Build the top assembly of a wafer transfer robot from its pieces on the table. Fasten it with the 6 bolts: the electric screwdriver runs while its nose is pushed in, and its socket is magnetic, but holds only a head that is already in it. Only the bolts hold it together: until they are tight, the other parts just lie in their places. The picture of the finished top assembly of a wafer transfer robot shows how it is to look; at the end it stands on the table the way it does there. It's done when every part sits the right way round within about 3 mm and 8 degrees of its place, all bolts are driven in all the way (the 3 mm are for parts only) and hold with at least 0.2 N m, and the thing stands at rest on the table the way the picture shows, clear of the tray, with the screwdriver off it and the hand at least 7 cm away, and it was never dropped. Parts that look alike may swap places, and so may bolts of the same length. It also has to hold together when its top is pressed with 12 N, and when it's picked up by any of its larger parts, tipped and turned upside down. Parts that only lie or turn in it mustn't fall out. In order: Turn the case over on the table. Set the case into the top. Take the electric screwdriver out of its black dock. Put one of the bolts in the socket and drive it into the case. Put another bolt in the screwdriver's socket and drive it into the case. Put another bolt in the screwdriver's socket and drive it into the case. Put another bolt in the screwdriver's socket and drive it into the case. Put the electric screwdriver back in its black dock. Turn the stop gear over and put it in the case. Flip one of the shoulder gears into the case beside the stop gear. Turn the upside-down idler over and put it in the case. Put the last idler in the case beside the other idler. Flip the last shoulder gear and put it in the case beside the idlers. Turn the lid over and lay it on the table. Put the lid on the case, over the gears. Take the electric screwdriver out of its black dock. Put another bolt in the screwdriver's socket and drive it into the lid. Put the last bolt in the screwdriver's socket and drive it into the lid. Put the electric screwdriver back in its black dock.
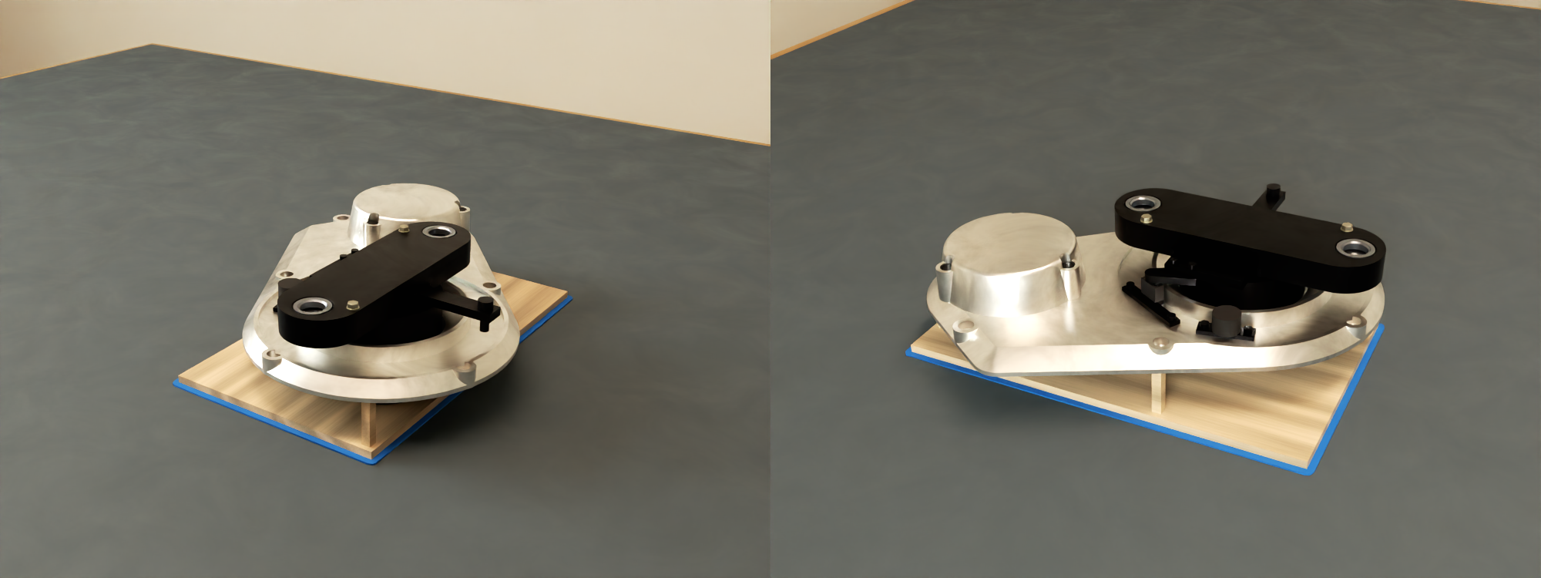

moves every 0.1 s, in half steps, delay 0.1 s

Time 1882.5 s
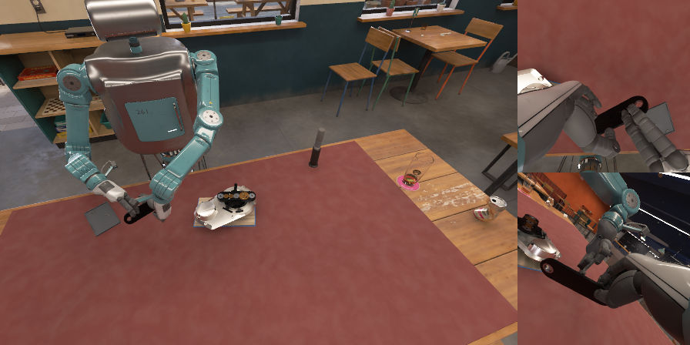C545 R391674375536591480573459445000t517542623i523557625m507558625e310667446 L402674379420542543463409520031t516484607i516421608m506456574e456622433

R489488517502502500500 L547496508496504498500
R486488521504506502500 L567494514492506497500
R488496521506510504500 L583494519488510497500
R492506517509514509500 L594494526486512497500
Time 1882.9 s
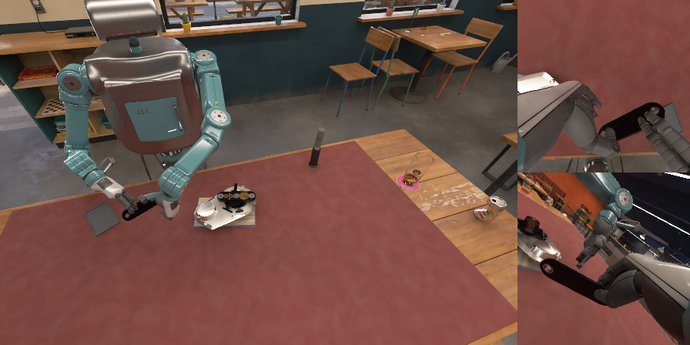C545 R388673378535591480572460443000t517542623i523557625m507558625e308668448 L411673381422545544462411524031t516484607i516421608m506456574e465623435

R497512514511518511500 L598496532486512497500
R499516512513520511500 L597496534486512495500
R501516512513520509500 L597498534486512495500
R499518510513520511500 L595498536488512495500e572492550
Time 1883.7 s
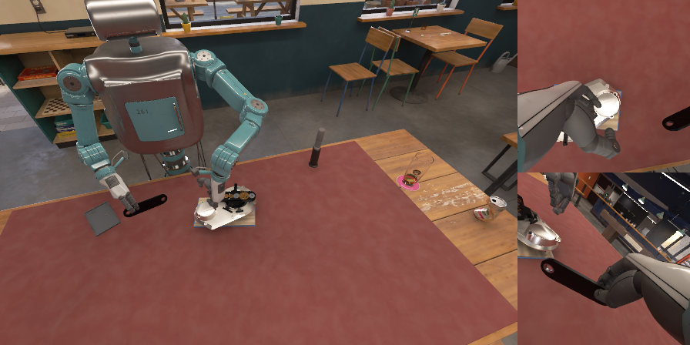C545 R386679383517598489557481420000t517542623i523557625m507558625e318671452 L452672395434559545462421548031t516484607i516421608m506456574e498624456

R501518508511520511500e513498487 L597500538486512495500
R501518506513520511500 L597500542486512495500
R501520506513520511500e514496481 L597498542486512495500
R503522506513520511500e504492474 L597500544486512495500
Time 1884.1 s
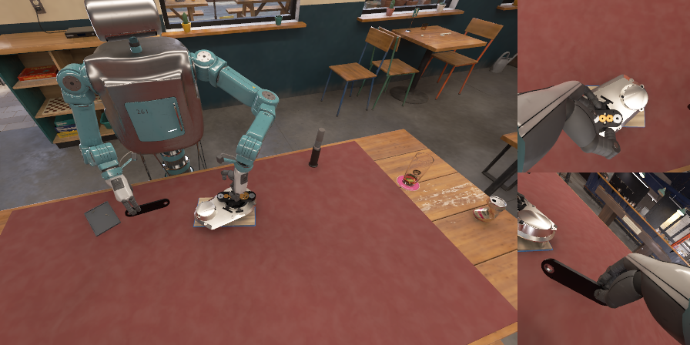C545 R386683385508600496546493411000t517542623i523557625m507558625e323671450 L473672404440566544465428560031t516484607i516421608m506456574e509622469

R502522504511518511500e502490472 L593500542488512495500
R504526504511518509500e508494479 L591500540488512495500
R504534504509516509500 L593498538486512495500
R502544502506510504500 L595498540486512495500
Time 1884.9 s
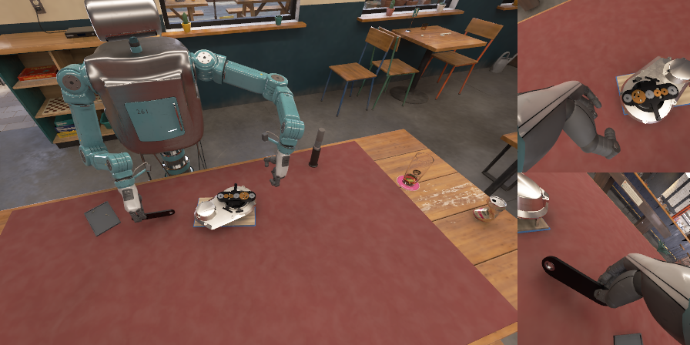C545 R386698387498600507528508404000t517542623i523557625m507558625e324671448 L513672420452578539472444578031t516484607i516421608m506456574e519616492

R500518500 L529500513496504498500
R500508500 L514500505
hold
hold
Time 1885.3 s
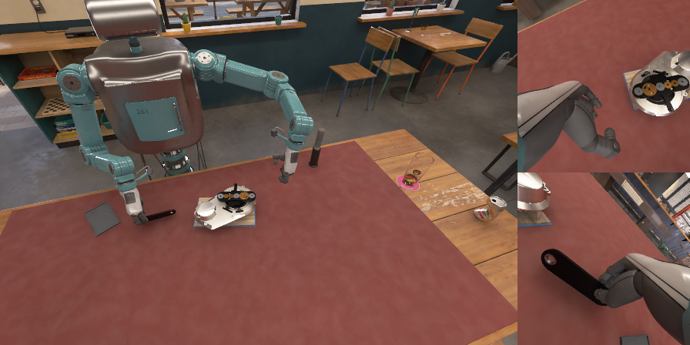C545 R387702387498600507528507404000t517543623i523557625m507558626e323671449 L520672424454580538474447581031t516484607i516421608m506456574e519615495

Rt503512495
hold
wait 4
R500504500504500502500i498491497
R500506496510500503500
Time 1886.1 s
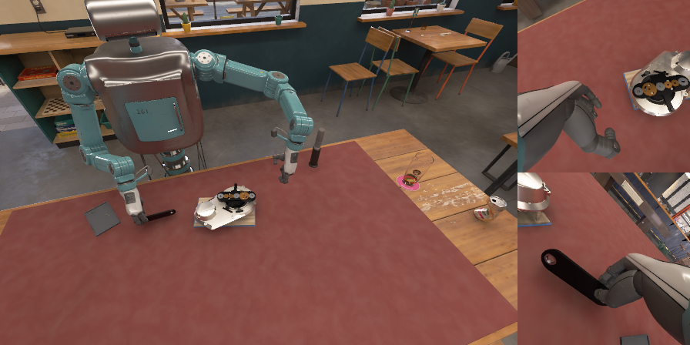C545 R387702387498600507528507404000t517543622i523557625m507559626e323671449 L520672423454580538474447581031t516484607i516421608m506456574e519615495

R503506494514500505500e510492475 L500500500
R503506494518500506500
R503506494520500506500e509486463
R503506494520500506500
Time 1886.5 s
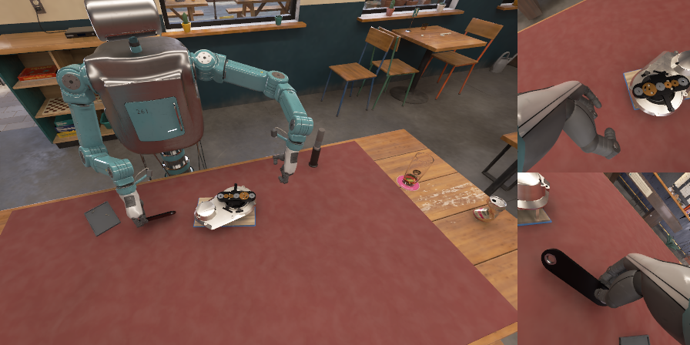C545 R387702386495598517528518406000t517543622i523557625m507559626e326670445 L520672423454580538474447581031t516484607i516421608m506456574e519615495

R501504492520498506500t502511496m499494497e507484460
R503504494520498506500
R503504494518500506500e509482465
R503502494516500505500
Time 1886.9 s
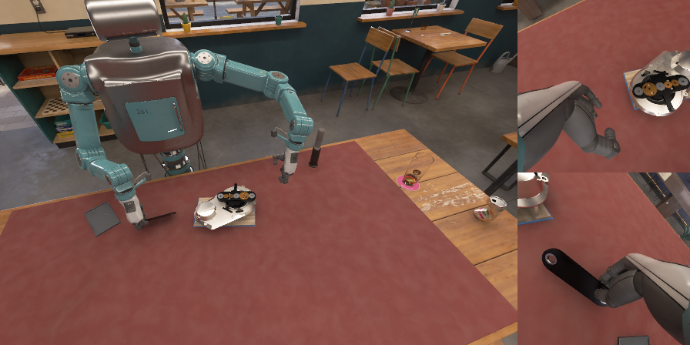C545 R387703385491595530528531409000t516543622i523557625m506559625e328667437 L520672424454580538474447581031t516484607i516421608m506456574e519615495

R501502494514500505500e505484470
R501502494512500503500t502510496i499492497
R501502494t501505498i500496499m500497499e502490482
R503504494502500500500t499500500i499500500m500501500
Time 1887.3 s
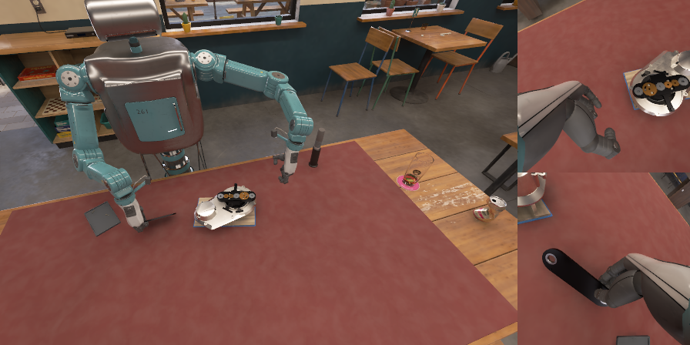C545 R388703384488591539526541413000t517543622i523557625m506559625e330663431 L520672423454580538474447581031t516484607i516421608m506456574e519615495

R503508490t500499500i500501500
R505512488t500498500i499502500m500502500
R505512484500500500500t500498500m500502500
R505510484t500497500i500503500m500503500e503490486
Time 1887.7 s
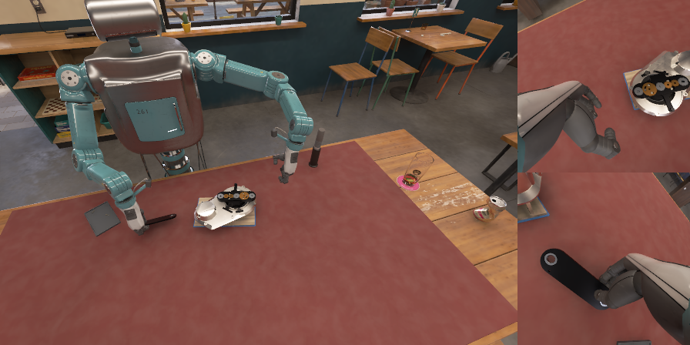C545 R388705382488591539526541413005t516541623i523560626m506561626e331662429 L520672423454580538474447581031t516484607i516421608m506456574e519615495

R506506482t500491501i500504499m500505499
R506504478t499489501i501504499m500504499e500486478
R506500480t499490501i501503499m500502500
R504496480t499496501i501501500
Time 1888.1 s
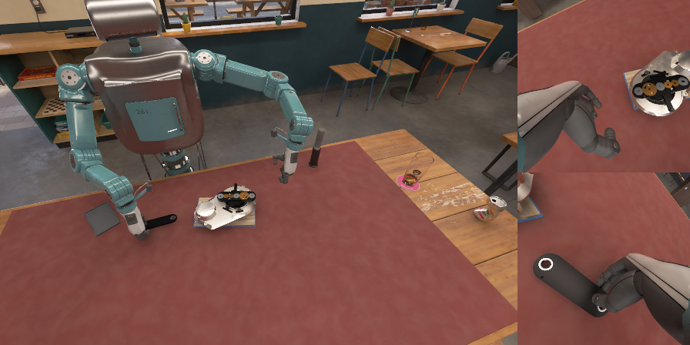C545 R389706378488591540526541413019t516531624i523564625m506566625e332660426 L520672424454580538474447581031t516484607i516421608m506456574e519615495

R505492484i500499500m500499500
R505486488
R503484494i500499500
R500482496
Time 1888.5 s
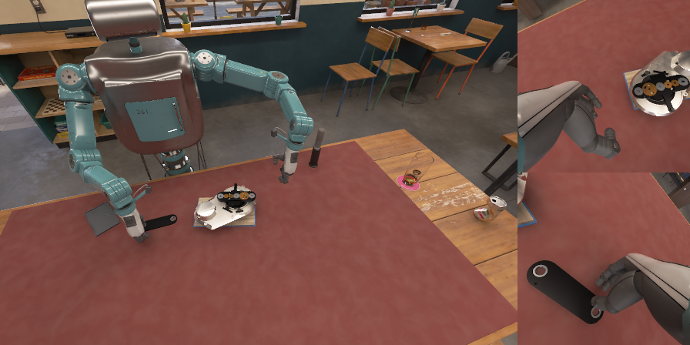C545 R390704375488591540526541413021t515529625i524564625m506565625e333658423 L520672424454580538474447581031t516484607i516421608m506456574e519615495

R501480494
R501480494
R500480496
R500480496
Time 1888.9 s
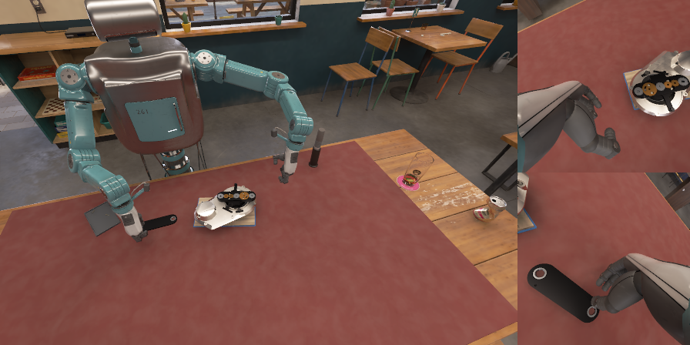C545 R391700374488591539526541413020t515529625i524564625m506565625e333657422 L520672423454580538474447581031t516484607i516421608m506456574e519615495

R500484496
hold
hold
hold
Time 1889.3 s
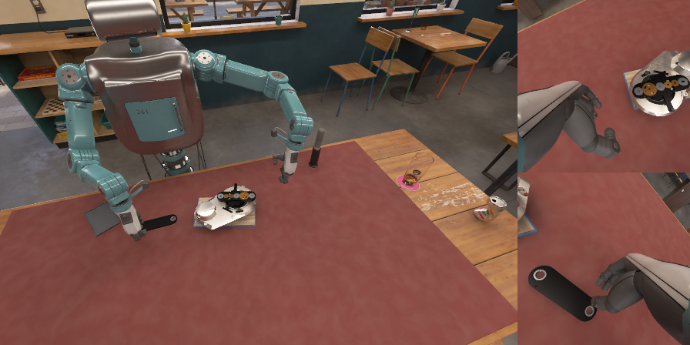C545 R391697374488591539526541413020t515529625i524564625m506565625e334656421 L520672424454580538474447581031t516484607i516421608m506456574e519615495

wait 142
R496498500 L490502497e502492502
R490492497 L473504492498500498500
R484486497498498498500 L449508486496500496500
R482480498494494497500 L425514480493502493500
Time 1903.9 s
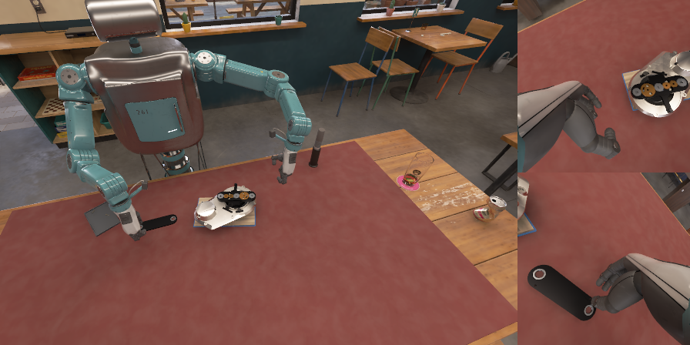C545 R390697373488591539526541413020t515529625i524564625m506565625e333656421 L517673423455581538473447581031t516484607i516421608m506456574e520614495

R478480500492492495500 L412516476491502491500
R474480496493490493500 L404516474489502489500
R470478495491488493500 L400516471489502489500
R468474497489486491500 L398516469489502489500
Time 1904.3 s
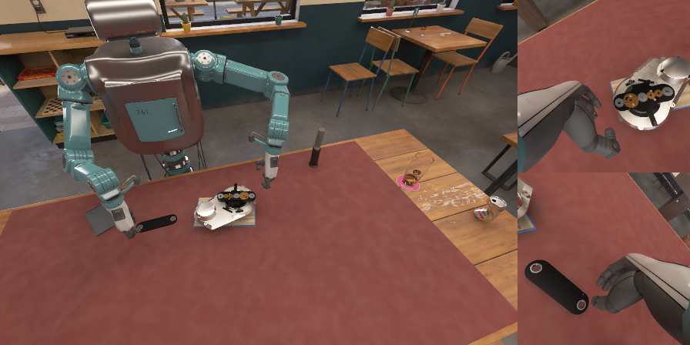C545 R385693373489593534532536412020t515529625i524564625m506565625e327657421 L500676418461586533471454584031t516484607i516421608m506456574e519616494

R466472501489484491500 L396516469489502489500
R466474503489486491500 L396516471491502489500
R466476503489486491500 L396518471491502489500
R466478503489486491500 L398520469489502489500
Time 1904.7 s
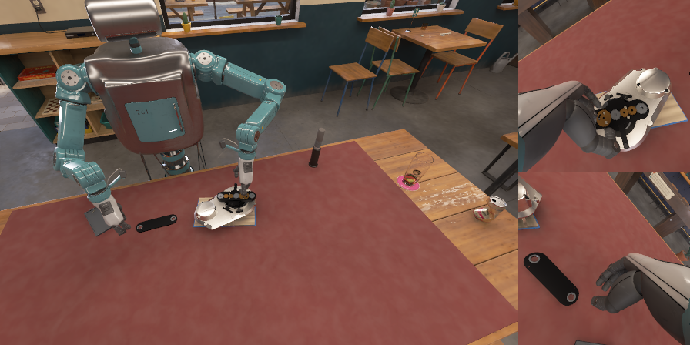C545 R378687372492597525544526414020t515529625i524564625m506565625e317657424 L478679411469591527469463588031t516484607i516421608m506456574e516622487

R464480501489486491500e444490517 L398520469489502489500e461532438
R462480501489486491500 L398516469489500489500
R462480503489484491500 L398514471489502489500
R463480505489484491500 L400518473489502489500
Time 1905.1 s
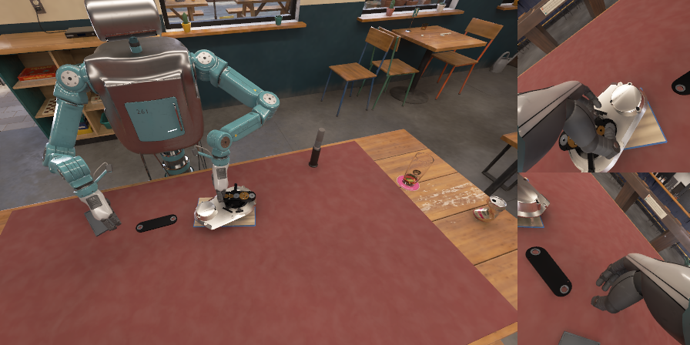C545 R371683372497599516554515417020t515529625i524564625m506565625e305656427 L457683404476595520467473590031t516484607i516421608m506456574e508629473

R464478503487486491500 L400518473489502489500
R461480505487486491500 L398518471489502489500e427528436
R461482505489486491500 L398518469489502489500
R463482505489486491500 L398518469489502489500
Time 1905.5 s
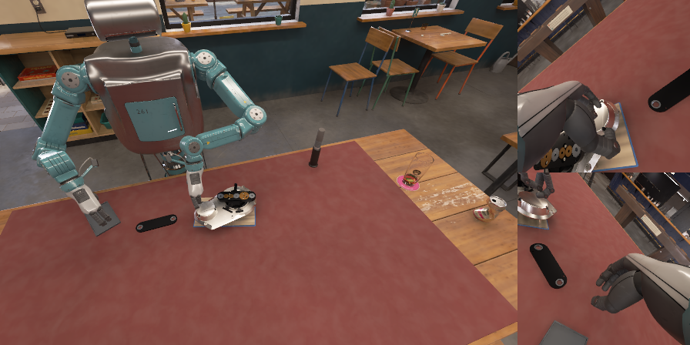C545 R363678373502600506564503423020t515529625i524564625m506565625e294653432 L436687398484598513467482593031t516484607i516421608m506456574e494637460

R465482505489486491500 L398520471489502489500
R467484505491488493500 L398522471489502487500e402514453
R470486503493490493500 L402522474489502489500
R474490502493492493500 L412522476489502491500
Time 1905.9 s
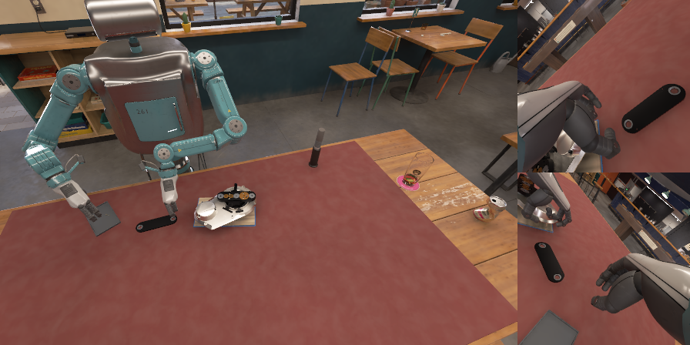C545 R356675374508600499571493430020t515529625i524564625m506565625e285650438 L414692391493600506467492594031t516484607i516421608m506456574e474641448

R480492500494492496500 L427522482493502493500
R486494501496494498500 L447520485495502494500
R490496501496496498500 L467514491
L486508497
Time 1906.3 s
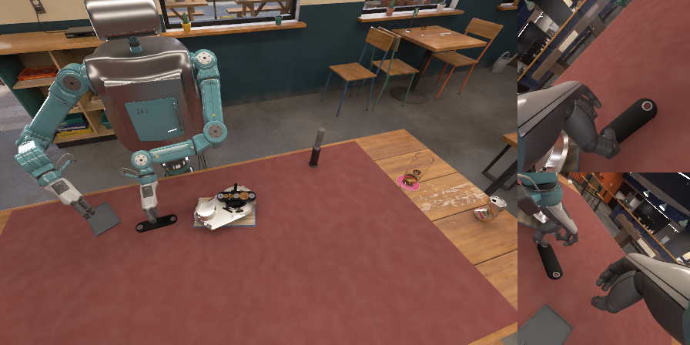C545 R352673374512599495574488434020t515529625i524564625m506565625e280647441 L399696387499600501468499595031t516484607i516421608m506456574e457643444

L498502500
L500500500
hold
R500500500
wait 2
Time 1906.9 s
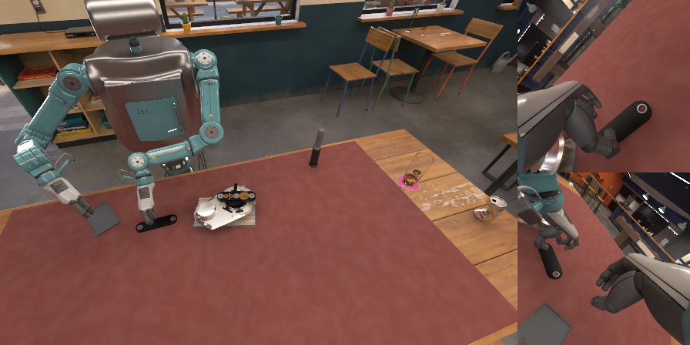C545 R351672374513599494575486435020t515529625i524564625m506565625e279646442 L397697386500600500468500595031t516484607i516421608m506456574e454643444

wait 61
L500504500
L500520502498500500500e498502500
L500538502
L500554502
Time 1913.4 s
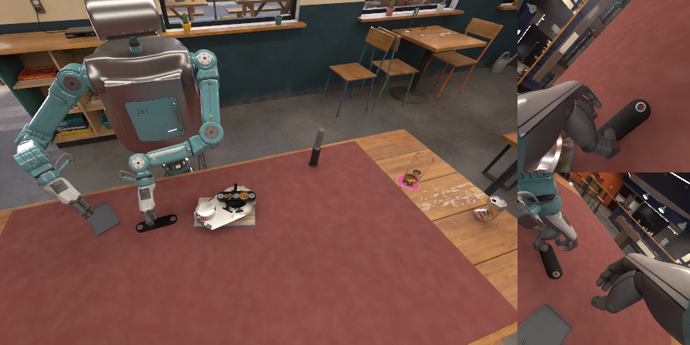C545 R351672374513599494575486435020t515529625i524564625m506565625e279646442 L397700386500600499468501595031t516484607i516421608m506456574e454644444

L502560502
L502550500
L500536500
L500518500
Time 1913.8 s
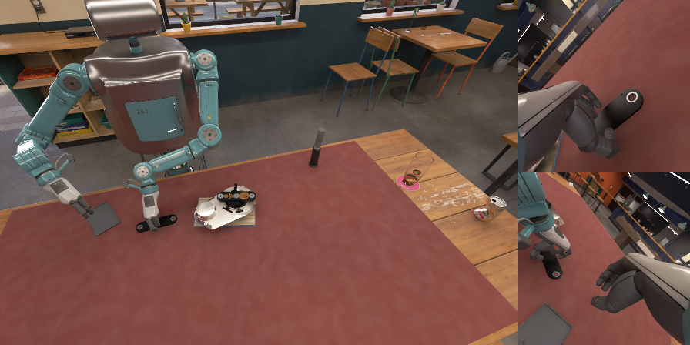C545 R351672374513599494575486435020t515529625i524564625m506565625e279647442 L397711386500600499468500595031t516484607i516421608m506456574e452647447

L500506500
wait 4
Lt499500500
hold
hold
Lt500501500
hold
L500502500
hold
Lt500499500i500501500
Lt500497500i500503500m500500499
Lt501494499i501505499m500500497
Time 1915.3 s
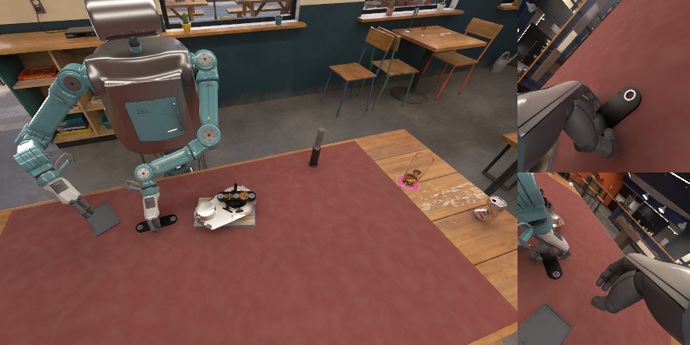C545 R351672374513599494575486435020t515529625i524564625m506565625e279646442 L397712386500600499468500595030t515484607i516422608m506456574e451648447

Lt501494499i501506498
Lt501496499i501504499m500500497
L500502500m500500497
Lm500500497
Lm500500497
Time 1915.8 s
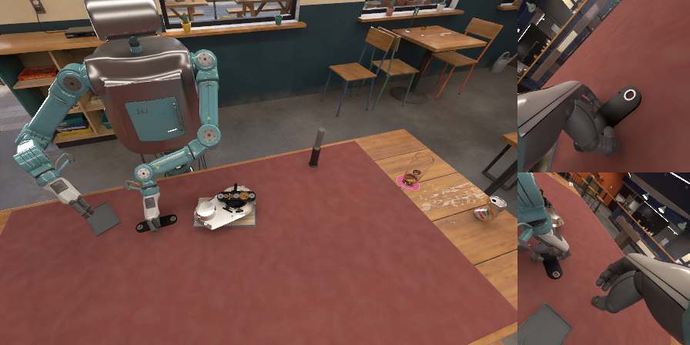C545 R351672374513599494575486435020t515529625i524564625m506565625e279647442 L397712386500600499468501595027t516482606i516424607m506456570e451648447

hold
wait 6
Le469564562
hold
Lt500496499i500505499
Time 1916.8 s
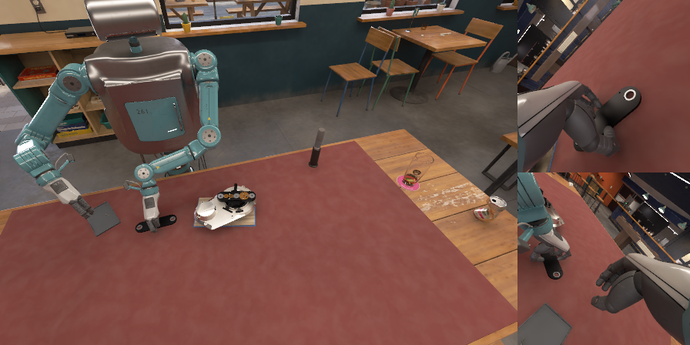C545 R351672374513599494575486435020t515529625i524564625m506565625e279646442 L396712386499600499469501595027t516481607i517424607m506456567e449653452

L502502498498500498500t500495499m500500499
R500500498 Li500506499m500500498
L500498500t500494499m500500497
L500496500e505494492
